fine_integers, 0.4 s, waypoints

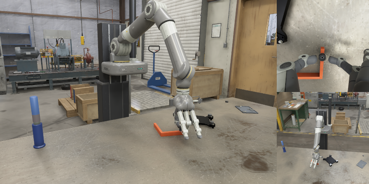R 662 43 31, 4 -2 -100, 95 -31 5, 32, tips 0 -29 158, 30 124 158, 0 26 160, -30 123 159. Base. Camera 1361 -598 426, -85 48 -22, 49 87 0
66220,4292,3097,25153,18167,395,3186,0,-2871,15762,3034,12385,15752,0,2645,16010,-3034,12263,15893,0,0,0

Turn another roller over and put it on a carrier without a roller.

66190,4441,2631,25574,18437,1415,3165,0,-2812,15764,3034,12449,15690,0,2663,16009,-3034,12529,15667,22,2,-1
